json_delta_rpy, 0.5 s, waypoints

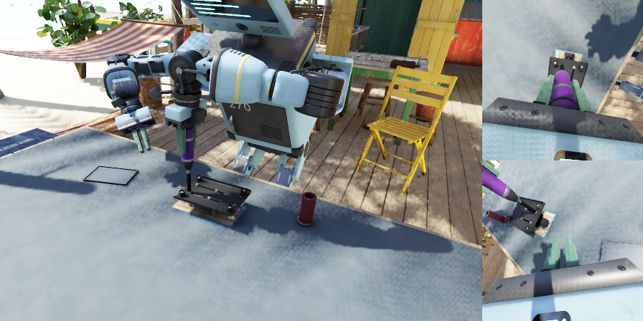R 455 -201 123, 38 64 -67, 64 -70 -31, 11. L 501 1 199, 1 -6 -100, -100 0 -1, 33. Base. Camera 1107 476 566, -78 -40 -47, -47 88 4

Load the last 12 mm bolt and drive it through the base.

{"right": {"position": {"x": 0.2, "y": -0.1, "z": -0.2}}, "left": {"position": {"x": -0.1, "y": -1.0, "z": -5.8}, "rotation": {"roll": -0.4, "pitch": 0.0, "yaw": 0.0}, "grip": 0.00}, "base": {"forward": 0.0, "left": -0.2, "turn_left": 0.0}}
